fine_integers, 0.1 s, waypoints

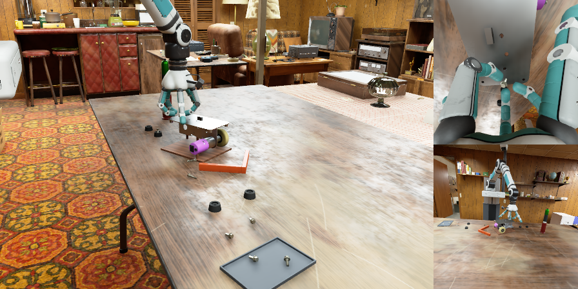R 595 276 101, -1 0 -100, -86 51 1, 26, tips 0 -21 133, 112 -37 130, 13 17 132, -13 17 132, -113 -37 129. Base. Camera 230 -858 437, 38 86 -35, 92 -40 0
59461,27632,10118,15556,-27205,-58,2601,0,-2084,13277,11178,-3653,13014,1273,1704,13228,-1257,1670,13236,-11289,-3677,12895,0,0,0

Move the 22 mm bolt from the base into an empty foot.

59385,27583,9795,15560,-27218,-51,2549,0,-1960,13279,11353,-3713,12828,1281,1713,13222,-1266,1672,13230,-11350,-3732,12823,5,-20,2
